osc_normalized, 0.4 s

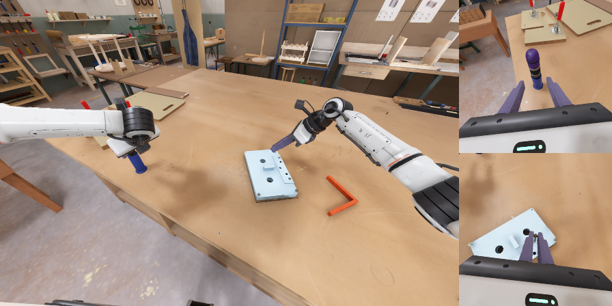R 664 -117 101, 23 51 -83, 88 -46 -4, 11. L 520 414 157, 36 61 -70, 86 -51 0, 60. Base. Camera 152 11 530, 72 9 -68, 13 -99 0

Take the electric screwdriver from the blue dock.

[0.299, 0.440, -0.101, 0.132, -0.123, -0.052, 0.90, 0.000, 0.000, 0.000, 0.000, 0.000, 0.000, 0.07, 0.000, 0.000, 0.000]
